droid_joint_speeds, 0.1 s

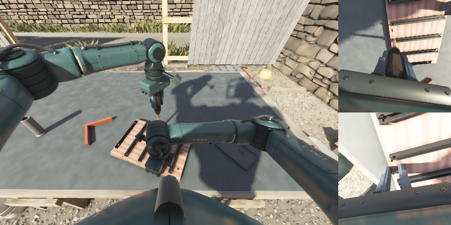R joints 66 11 -89 108 -114 94 28, 318 31 29, 0 0 -100, 93 -38 0, 19. L joints 98 16 -96 74 99 -88 -72, 526 50 175, -1 0 -100, -77 64 1, 30. Torso joints 337. Base. Head 0 43. Camera 112 0 510, 73 0 -68, 0 -100 0

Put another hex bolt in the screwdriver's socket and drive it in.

[0.02, 0.00, 0.03, 0.02, 0.03, 0.03, 0.05, 0.83, 0.00, 0.00, 0.00, 0.00, 0.00, 0.00, 0.00, 1.00, 0.000, 0.000, 0.000, 0.00, 0.00, 0.00]
